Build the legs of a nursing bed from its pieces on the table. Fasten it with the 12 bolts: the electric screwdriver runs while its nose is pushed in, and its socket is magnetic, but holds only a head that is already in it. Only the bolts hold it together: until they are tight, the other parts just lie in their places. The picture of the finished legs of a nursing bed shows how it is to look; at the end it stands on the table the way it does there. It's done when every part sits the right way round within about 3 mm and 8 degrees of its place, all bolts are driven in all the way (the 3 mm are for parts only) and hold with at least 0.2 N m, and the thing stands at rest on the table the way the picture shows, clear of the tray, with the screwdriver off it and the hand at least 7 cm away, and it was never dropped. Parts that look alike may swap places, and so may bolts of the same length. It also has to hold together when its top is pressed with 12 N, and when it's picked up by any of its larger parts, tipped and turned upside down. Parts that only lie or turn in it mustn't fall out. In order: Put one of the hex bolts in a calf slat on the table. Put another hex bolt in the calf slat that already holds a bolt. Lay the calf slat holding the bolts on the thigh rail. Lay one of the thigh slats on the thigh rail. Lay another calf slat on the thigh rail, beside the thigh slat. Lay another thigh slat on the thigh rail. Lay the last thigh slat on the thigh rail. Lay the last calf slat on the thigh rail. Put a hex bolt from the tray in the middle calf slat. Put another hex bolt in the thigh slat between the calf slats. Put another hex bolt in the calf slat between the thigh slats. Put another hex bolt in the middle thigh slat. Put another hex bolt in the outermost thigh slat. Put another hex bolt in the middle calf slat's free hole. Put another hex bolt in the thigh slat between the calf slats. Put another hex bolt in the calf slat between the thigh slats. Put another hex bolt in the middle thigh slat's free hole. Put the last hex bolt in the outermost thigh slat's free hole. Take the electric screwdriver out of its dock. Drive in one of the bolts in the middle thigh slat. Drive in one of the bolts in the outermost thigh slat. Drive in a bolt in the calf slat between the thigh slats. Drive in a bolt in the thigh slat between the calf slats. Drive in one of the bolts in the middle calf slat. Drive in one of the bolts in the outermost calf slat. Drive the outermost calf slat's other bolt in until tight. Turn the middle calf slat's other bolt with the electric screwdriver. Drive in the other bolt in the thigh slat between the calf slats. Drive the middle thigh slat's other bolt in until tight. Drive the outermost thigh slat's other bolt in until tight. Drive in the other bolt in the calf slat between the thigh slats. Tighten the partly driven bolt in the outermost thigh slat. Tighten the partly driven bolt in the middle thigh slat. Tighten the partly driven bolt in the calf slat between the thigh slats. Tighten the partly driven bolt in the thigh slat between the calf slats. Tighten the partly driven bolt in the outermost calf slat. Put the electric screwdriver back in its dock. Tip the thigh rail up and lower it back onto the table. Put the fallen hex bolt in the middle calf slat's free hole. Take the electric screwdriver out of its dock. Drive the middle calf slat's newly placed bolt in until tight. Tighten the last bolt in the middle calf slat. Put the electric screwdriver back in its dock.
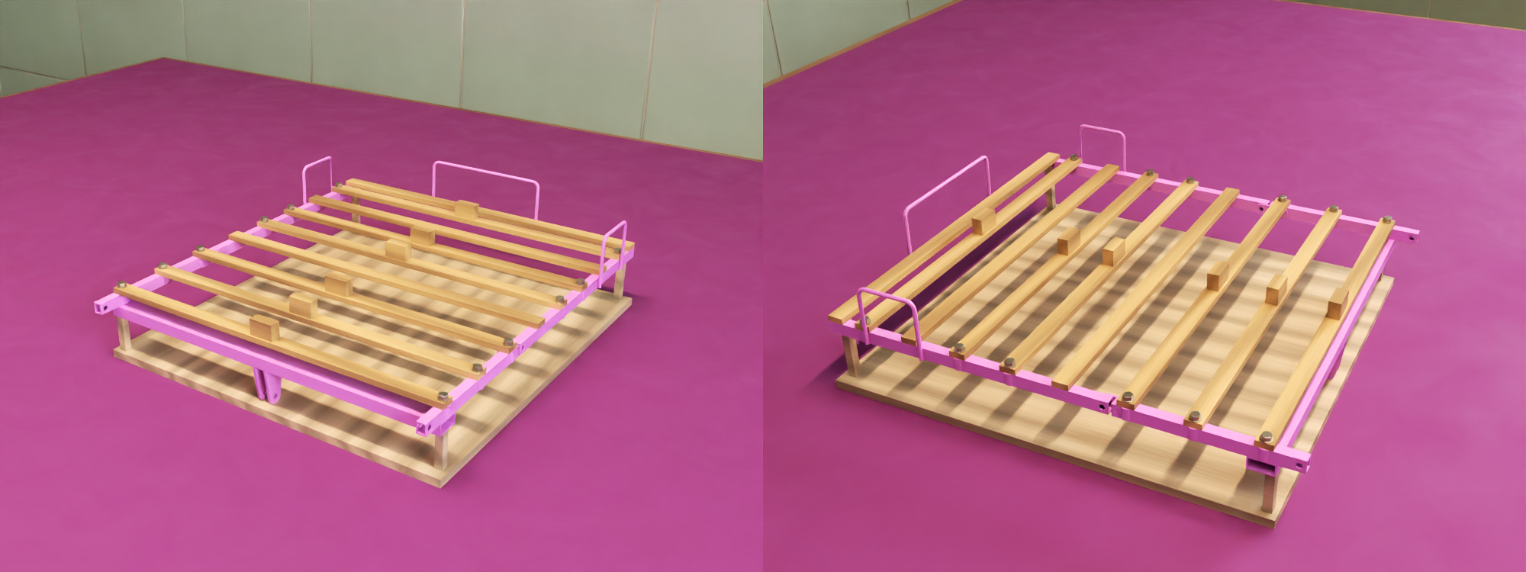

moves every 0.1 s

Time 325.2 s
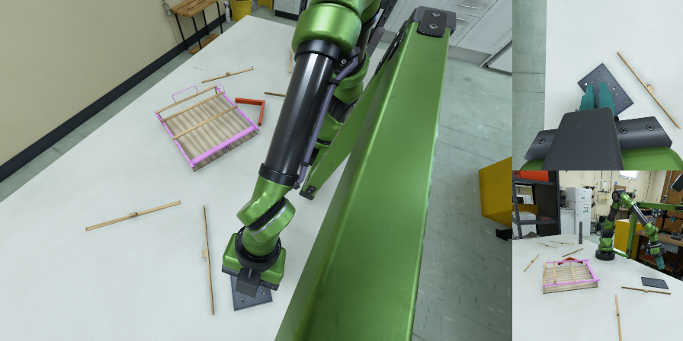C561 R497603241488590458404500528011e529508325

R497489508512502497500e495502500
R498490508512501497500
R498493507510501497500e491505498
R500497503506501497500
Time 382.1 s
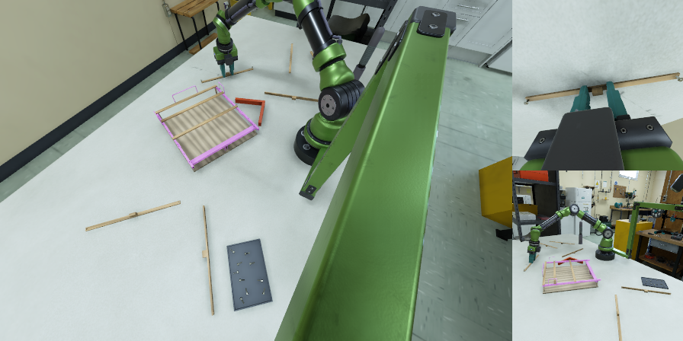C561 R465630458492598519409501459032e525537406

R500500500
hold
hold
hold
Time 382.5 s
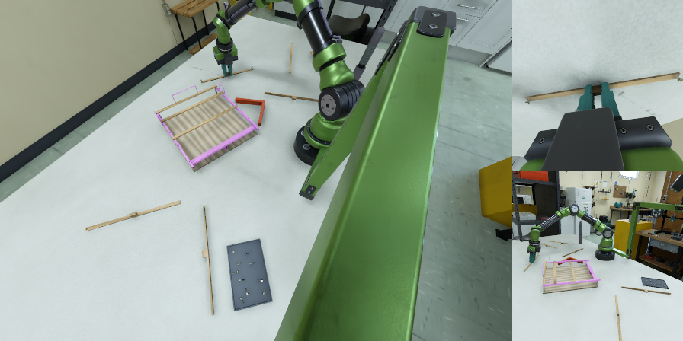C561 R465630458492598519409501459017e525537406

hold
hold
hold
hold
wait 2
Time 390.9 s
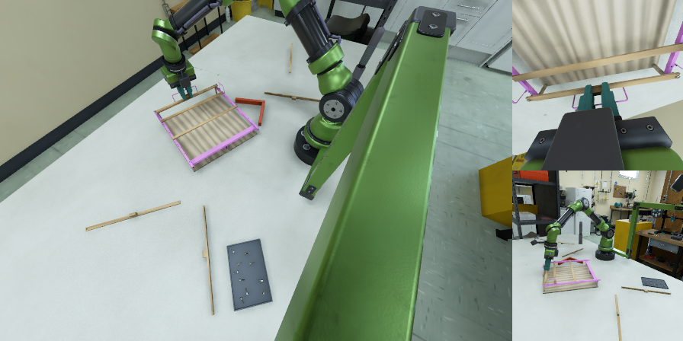C561 R432614397487598517421500439017e510525381

R502500498
R503501497
R503501497
R502502498
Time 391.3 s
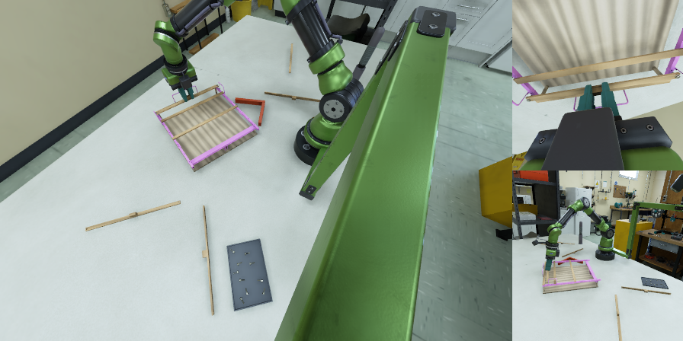C561 R433614396487598517421500439017e510525381

R501503499
R501504499
R501503499
R500503500
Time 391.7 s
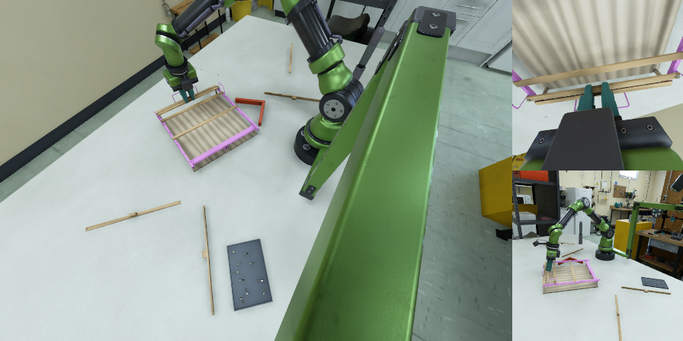C561 R434616395487598517421500439017e510525381

hold
R499502501
hold
R500501501500500499515
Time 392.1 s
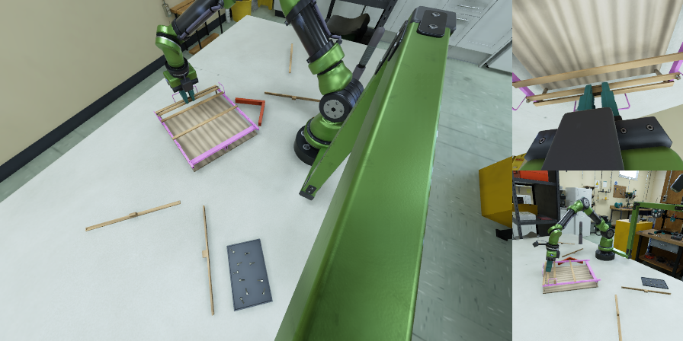C561 R433616396487598517421500439017e510525381

R500500500500500500513
R500500500500500500500
hold
hold
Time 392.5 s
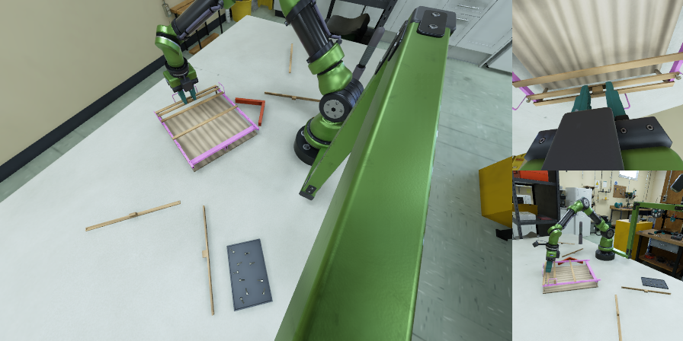C561 R433616396488598517421501439029e510525381

hold
hold
hold
hold
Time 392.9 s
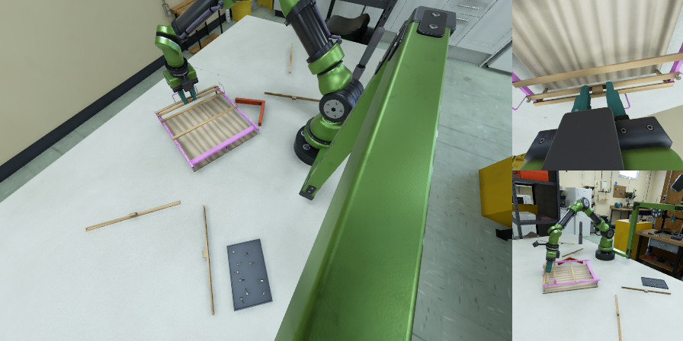C561 R433617396488598517421501439030e510525381

hold
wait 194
R500498500
R500493499
R501485500500501500500
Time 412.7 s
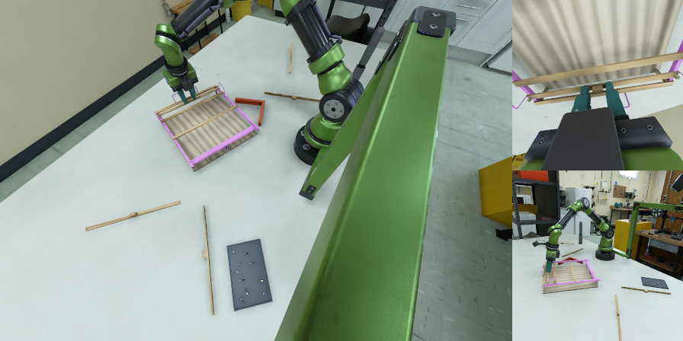C561 R433615396488598517421501439030e510525381

R503476501500503500500
R506475508499507500494
R508480517498514499500
R511488527497522498500
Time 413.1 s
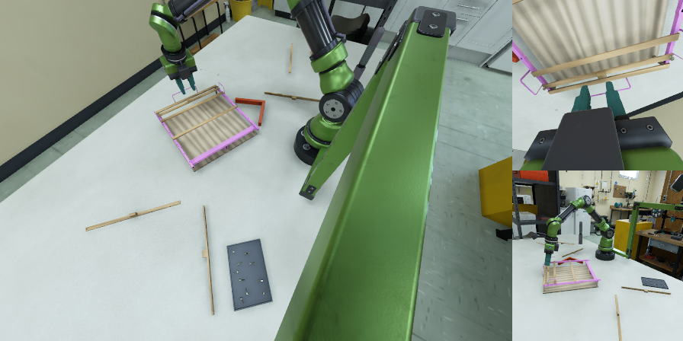C561 R436606399490598517415500448030e513522380

R513492533497528498504
R516496537497531499500
R519498539496532499500
R520499538496532500500
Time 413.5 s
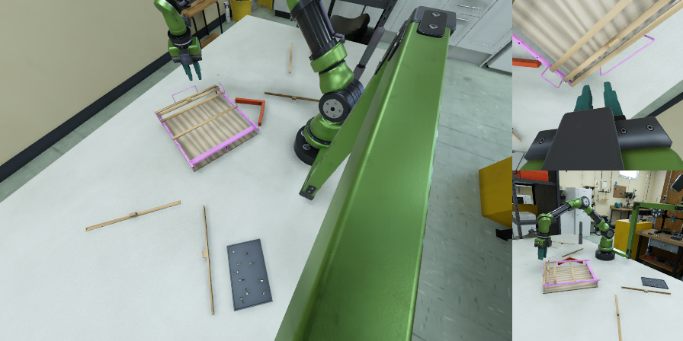C561 R442604414499599514401500490024e514524383

R521499536497531500500
R522499534497531500500
R524499533496532501500
R524500533496531502500
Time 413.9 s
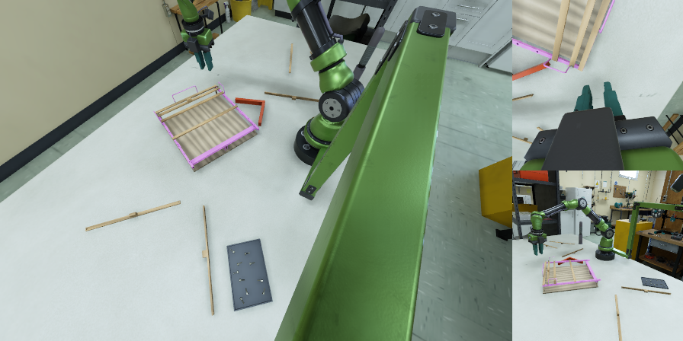C561 R452603429503600508407500536024e516526388

R523501532497530502500
R523501531497530502500
R526502532497530502500
R528502532498531502500
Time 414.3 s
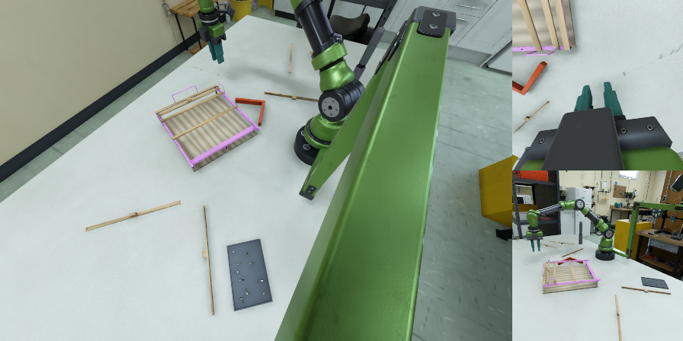C561 R462604442502600502431500573024e519528394

R529503531498531503500
R529503530498531503500
R530503530498532503500
R531503529499532504500e518501511
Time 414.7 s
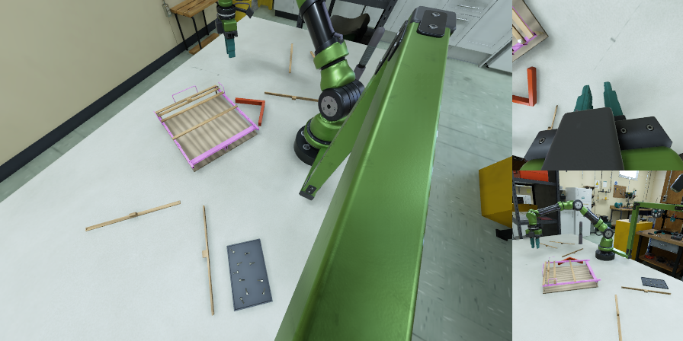C561 R474605455498600498472501596024e525529399

R533503528500531504500
R534502527500531504500
R534502526500532503500
R534503525501531503500
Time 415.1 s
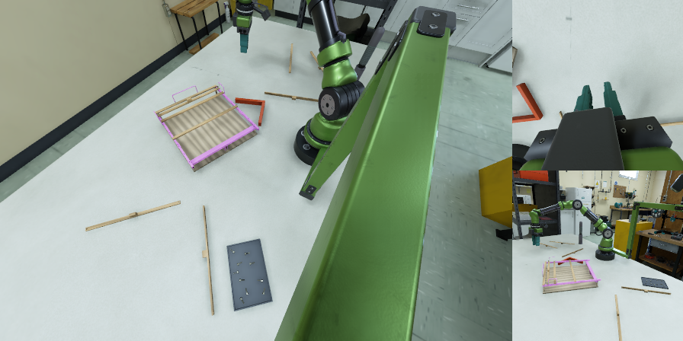C561 R489606467492600501518501598024e532528403

R534504523501530503500
R535504521502529503500
R536506522502530503500
R538506521503531503500
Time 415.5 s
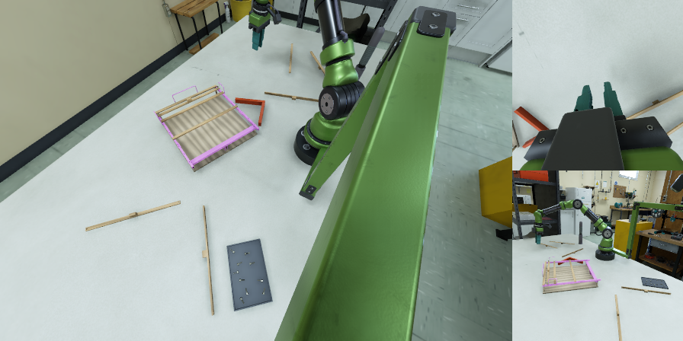C561 R501608475489599506554500584024e538527404

R539506520503532503500
R540505518503532502500
R541506517503532502500
R543506515503532502500
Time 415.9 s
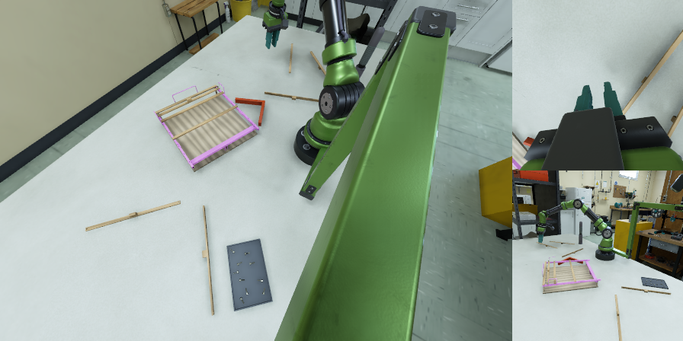C561 R520611485491598516589500545024e541526404

R544508514504531501500
R542510511504530500500
R540511509503528500500
R534514507502522500500
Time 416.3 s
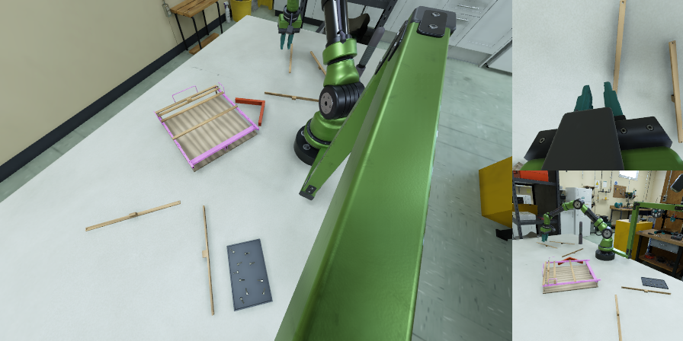C561 R538615490499597523600500502024e543527405

R524518505502515500500
R514519503501509500500
R507515502
R502509502
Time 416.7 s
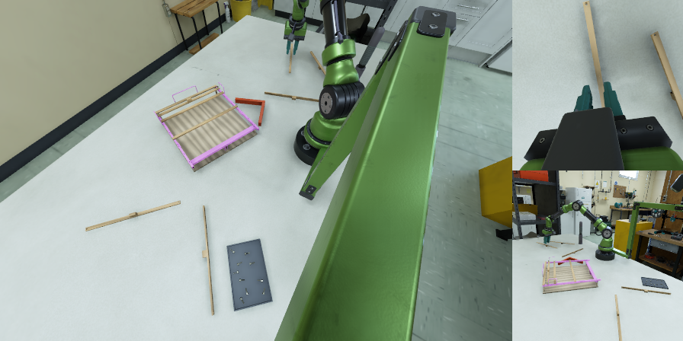C561 R545621491503597525599501487024e544530408

hold
hold
hold
R500500500
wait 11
R500501500
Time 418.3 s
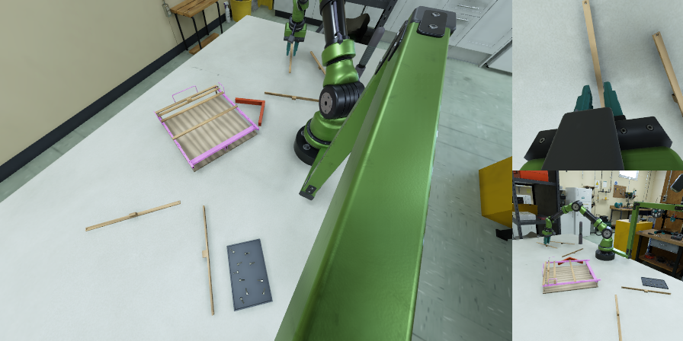C561 R546623492503597525599501487024e544531408

R501503501
R502507502501501499500
R502509503
R502509502
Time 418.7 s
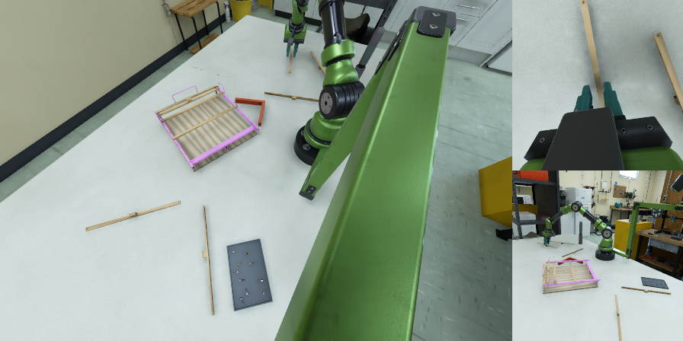C561 R546625492504597526599500486024e543532409

R503508502
R501506502
R500504502
hold
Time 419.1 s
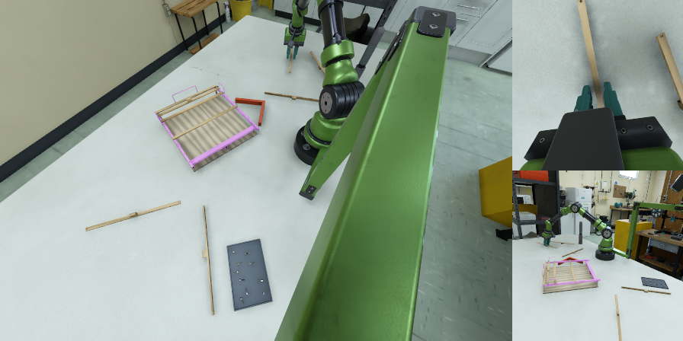C561 R547628493504597526599500486024e544534411

hold
R500500500500500500476
hold
hold
hold
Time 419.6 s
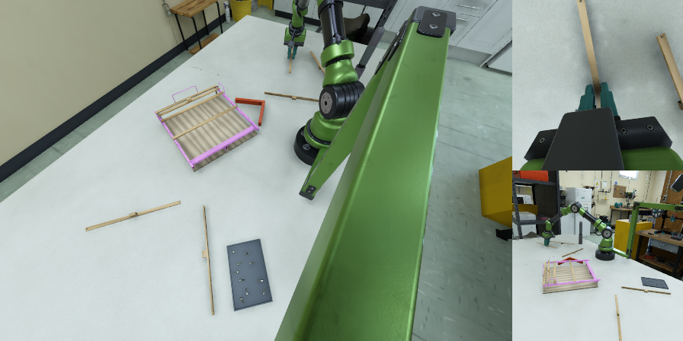C561 R547628493504597526599500486010e544534411

hold
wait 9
R500499500500500498500
R499499500499500494500
R497500500498500489500
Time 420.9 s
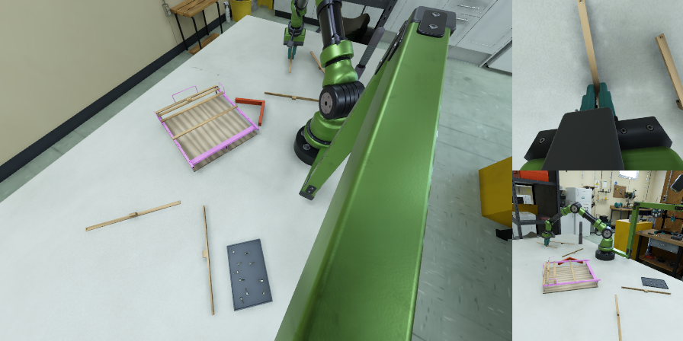C561 R547628493506597526599498486009e542535411

R497501501498500485500
R496500501498500482500
R497500501497500481500
R497500501497500480500
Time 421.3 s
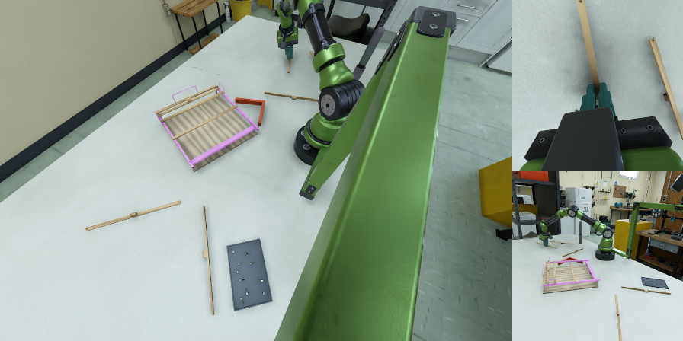C561 R545628494531593522595472487009e529541411

R498500501498500480500
R498500500499500485500
R499500500499500491515
R500500500499500496505
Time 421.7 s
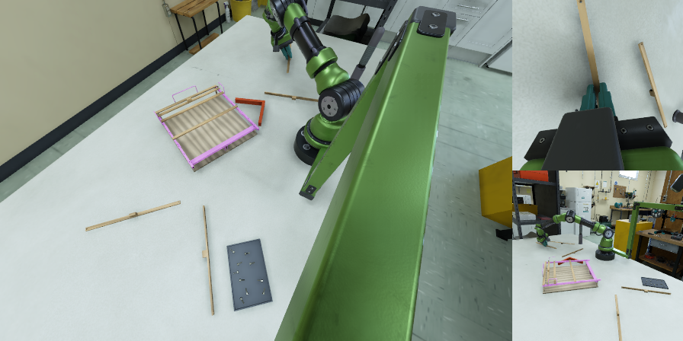C561 R544628494550584520586451488009e521550411

R500500500
hold
hold
hold
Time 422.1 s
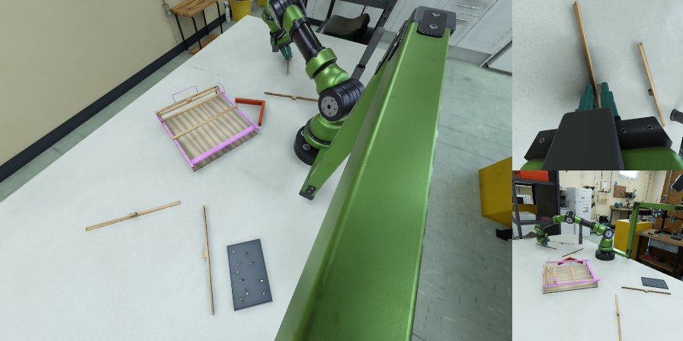C561 R544628494551584519586450488014e521550411

hold
R500500500
R499500500
R498500501
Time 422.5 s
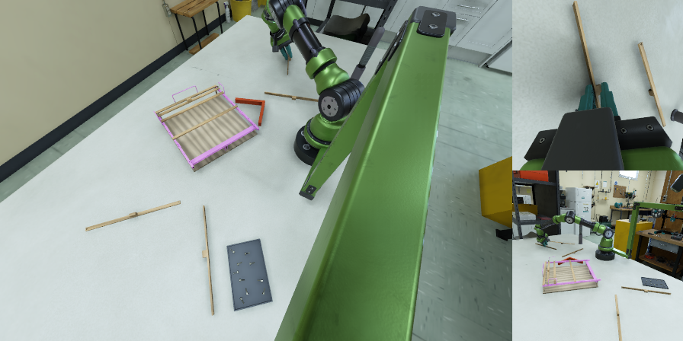C561 R544628494551584519586450488014e521550411

R497500501
R497500500
R497500500
R497500500
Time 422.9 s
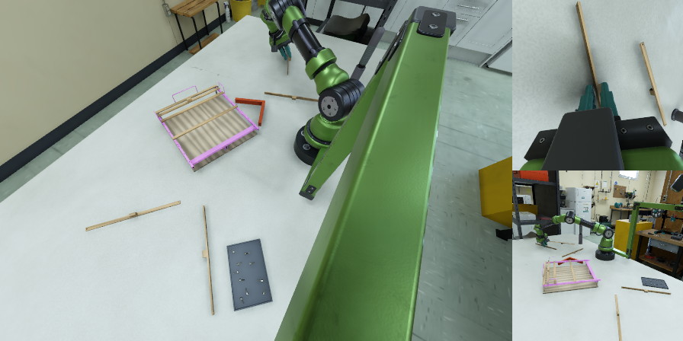C561 R543628494551584519586450488014e521551411

R497500500
R497500500
hold
R498500500
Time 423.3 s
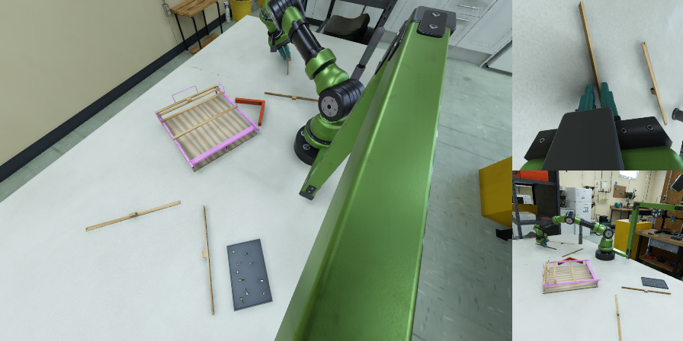C561 R542628494551584519586450488014e520551411

hold
hold
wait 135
R500497499
R499492498499501500500
